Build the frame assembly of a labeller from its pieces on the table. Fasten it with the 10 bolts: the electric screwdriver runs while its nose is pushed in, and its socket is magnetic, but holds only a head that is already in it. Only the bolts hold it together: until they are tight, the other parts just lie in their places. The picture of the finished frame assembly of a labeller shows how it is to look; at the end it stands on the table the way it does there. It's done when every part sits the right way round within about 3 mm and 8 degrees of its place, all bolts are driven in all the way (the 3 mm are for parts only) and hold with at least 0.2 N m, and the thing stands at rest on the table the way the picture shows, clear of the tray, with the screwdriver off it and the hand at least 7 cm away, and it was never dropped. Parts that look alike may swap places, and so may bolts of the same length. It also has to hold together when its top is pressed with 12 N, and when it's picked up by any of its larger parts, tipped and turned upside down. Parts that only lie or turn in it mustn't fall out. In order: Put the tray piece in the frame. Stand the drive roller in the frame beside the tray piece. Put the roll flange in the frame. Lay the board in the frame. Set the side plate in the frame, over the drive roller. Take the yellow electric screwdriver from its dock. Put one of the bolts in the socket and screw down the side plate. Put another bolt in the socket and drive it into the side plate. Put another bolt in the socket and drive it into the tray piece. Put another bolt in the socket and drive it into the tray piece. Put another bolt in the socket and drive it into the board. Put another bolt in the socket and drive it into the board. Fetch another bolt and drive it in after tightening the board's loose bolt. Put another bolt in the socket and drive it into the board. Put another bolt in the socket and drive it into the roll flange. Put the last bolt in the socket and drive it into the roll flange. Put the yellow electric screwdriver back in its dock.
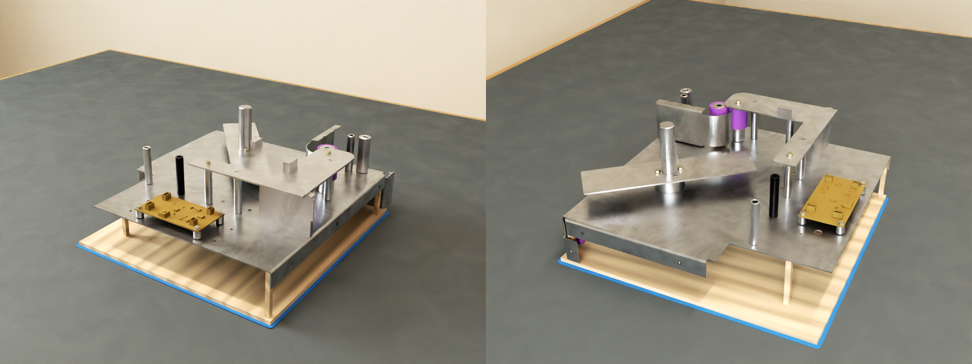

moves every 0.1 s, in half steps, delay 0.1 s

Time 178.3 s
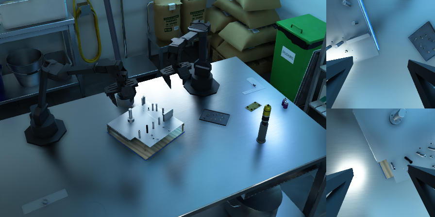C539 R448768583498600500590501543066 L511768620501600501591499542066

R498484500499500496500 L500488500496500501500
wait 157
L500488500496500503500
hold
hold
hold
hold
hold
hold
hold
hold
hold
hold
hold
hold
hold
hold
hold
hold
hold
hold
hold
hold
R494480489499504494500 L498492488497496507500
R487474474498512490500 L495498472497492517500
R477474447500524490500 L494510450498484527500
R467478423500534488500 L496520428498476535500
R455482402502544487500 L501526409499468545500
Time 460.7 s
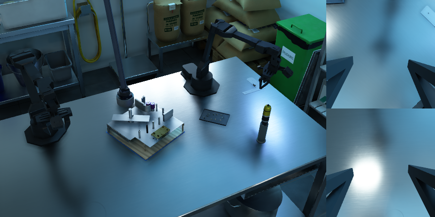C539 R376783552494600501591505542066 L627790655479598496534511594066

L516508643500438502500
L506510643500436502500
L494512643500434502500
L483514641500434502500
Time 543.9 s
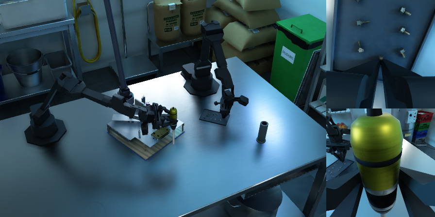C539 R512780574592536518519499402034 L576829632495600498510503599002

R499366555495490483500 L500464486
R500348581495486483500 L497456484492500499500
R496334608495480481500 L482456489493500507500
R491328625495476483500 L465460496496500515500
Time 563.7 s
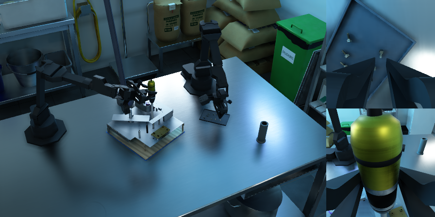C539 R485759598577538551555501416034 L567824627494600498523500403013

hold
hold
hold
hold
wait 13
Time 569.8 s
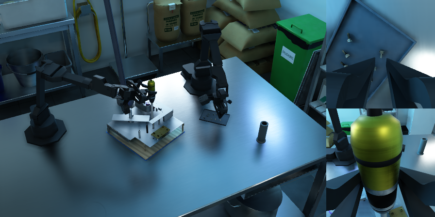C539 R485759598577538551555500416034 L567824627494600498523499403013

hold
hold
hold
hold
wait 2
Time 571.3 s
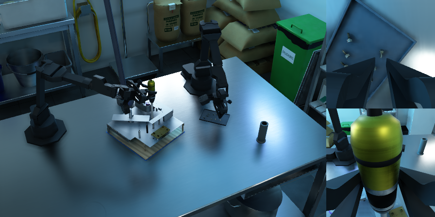C539 R485759598577538551555500416034 L567824627494600498522499402013

R503488504503500495500 L502520498498510500500
R503490506 L502526498498510500500
R503490506 L502522498
R501486506 L502516500500504498500
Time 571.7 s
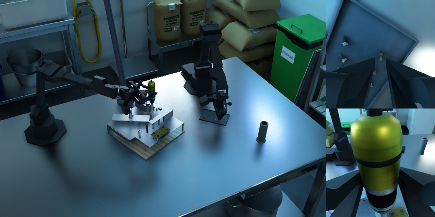C539 R485760598577538551555501416034 L567827627494600498517499401013

L502510500
L500506500
R501480504
L499500496498500500500
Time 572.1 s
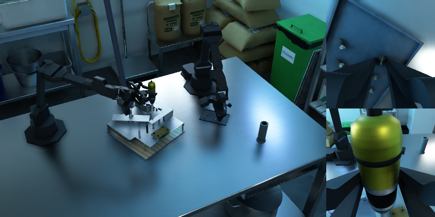C539 R485761598577538551555501416034 L568829627495600499516500401013

L501494494496500499500
L501490492
hold
hold
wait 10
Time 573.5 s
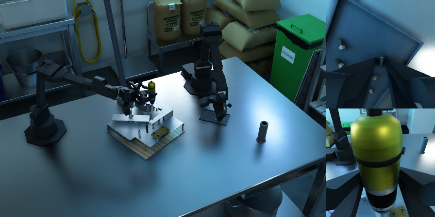C539 R485761598577538551555501416034 L568829627495600499516499401013

L501490492496500499487
hold
R501480504
hold
hold
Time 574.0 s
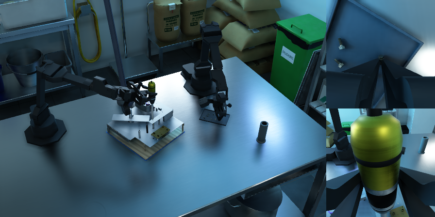C539 R485761598577538551555501416034 L568829627495600499516499401002

R501480504
R501482504
R501484506
R501486506
R501488506
R501488504
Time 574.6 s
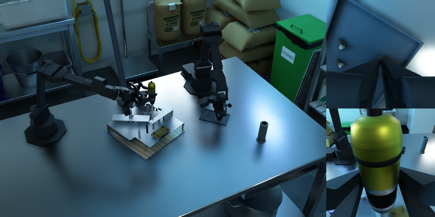C539 R485762599577538551555501416034 L568829627495600499516499401002

R501488504
R501486504
R500488502
R501490504
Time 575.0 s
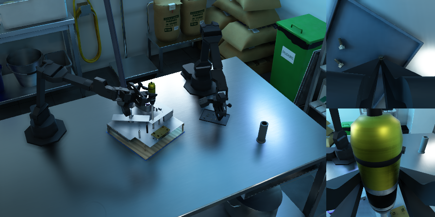C539 R485763599577537551555501416034 L568829627495600499516499401002

R502488502501502496500
hold
hold
hold
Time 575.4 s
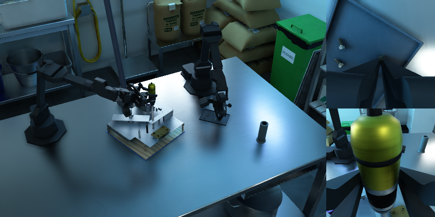C539 R485763599578537551555501416034 L568829627495600499516499401002

R500482502
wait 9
L503484491
L504470487494500499500
R500488500 L502458487492498499500
R500500500500500500500 L500446486492496501500
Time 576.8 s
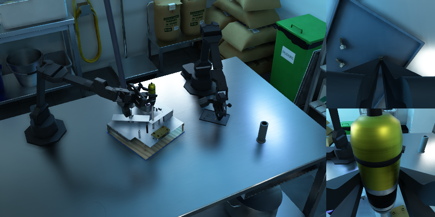C539 R485764599578537551555501416034 L567828627494600499516500401002

R502510500 L490442490493488505500
R500518500498500502500 L477446498498478511500
R500522500 L461454507505462517500
R500520500499500504500 L442466518512448524500
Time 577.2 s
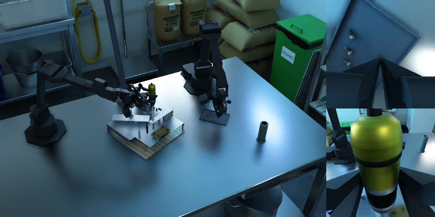C539 R485764599578537551554501416034 L565823628489599500526503404002

R500520500 L427470525518436532500
L420470528522432533500
L416468531526430534500
L416462529530430533500
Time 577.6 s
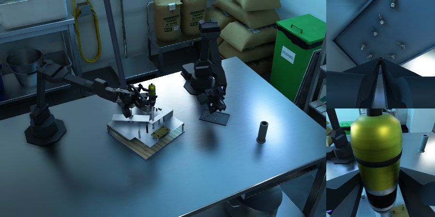C539 R485765599578537551554501416034 L553820633472596506558522422002

L417458524532432533500
L419454522536432532500
L418454520538434534500
L418456520542436533500
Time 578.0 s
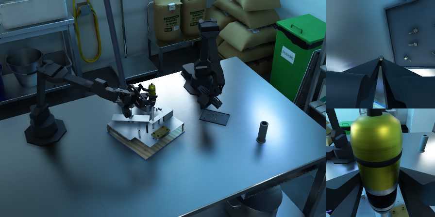C539 R485765599578537551555501416034 L541815637452587511577548458002

R500518498 L420460520546438533500
L424470517552438532500
L427478514554440533500
L431482512556442533500
